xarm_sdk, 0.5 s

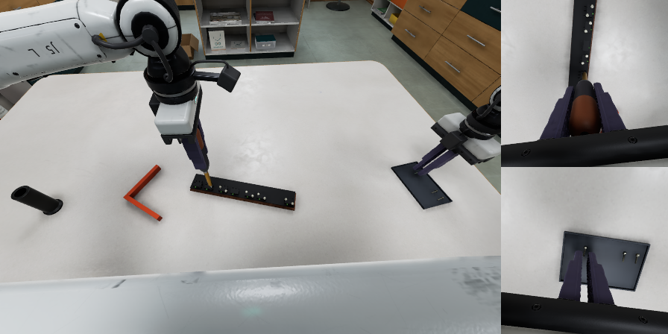R 435 -548 31, 0 0 -100, -98 -19 0, 9. L 405 96 176, 0 0 -100, -100 0 0, 32. Base. Camera 141 -4 520, 56 -3 -83, -5 -100 0
right.set_servo_cartesian([434.5, -547.7, 31.2, -180.0, 0.2, -78.9])
right.set_gripper_position(60)
left.set_servo_cartesian([405.3, 96.1, 176.1, -179.9, 0.1, -90.2])
left.set_gripper_position(211)
base.move(0.0, 0.0, 0.0)

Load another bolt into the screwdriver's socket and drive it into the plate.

right.set_servo_cartesian([434.3, -547.7, 31.6, -180.0, 0.2, -78.9])
right.set_gripper_position(63)
left.set_servo_cartesian([403.8, 97.1, 174.6, -179.8, 0.1, -90.2])
left.set_gripper_position(147)
base.move(0.0, -0.1, 0.0)
